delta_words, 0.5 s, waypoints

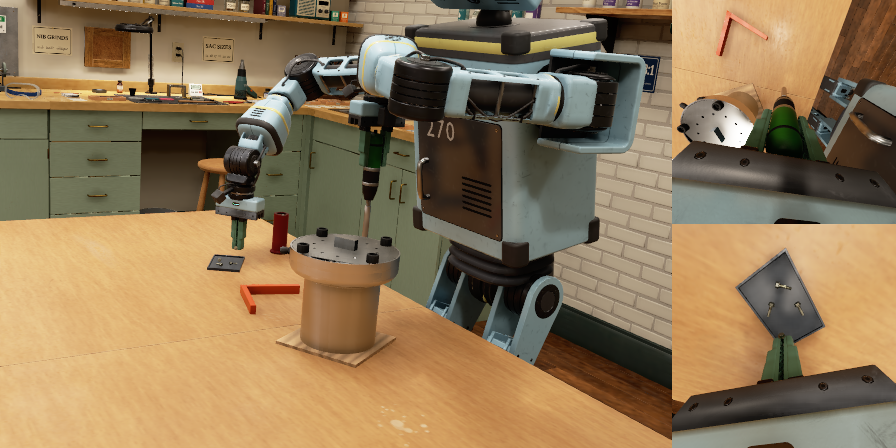R -200 528 1873, 0 100 0, -94 0 33, 3. L 98 251 1610, -1 100 -1, 85 1 52, 35. Base. Camera 572, 2 24 97, 100 -8 0

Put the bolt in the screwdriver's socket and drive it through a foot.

R right 5 up 10 near 21 tipnear 2 ccw 2 tipright 1 close 3 L left 12 up 7 near 15 tipaway 2 ccw 6 tipright 1 close 10
